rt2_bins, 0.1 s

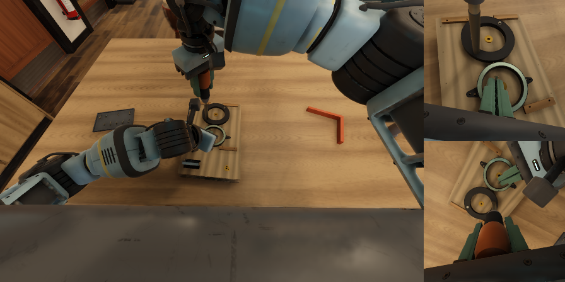R 546 29 189, 8 -3 -100, -66 75 -8, 36. L 484 15 49, 58 -33 -75, -50 -87 1, 2. Base. Camera 199 0 474, 51 1 -86, 1 -100 0

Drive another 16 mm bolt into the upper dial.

0 128 128 127 128 128 128 134 128 128 128 128 128 128 255 128 128 128
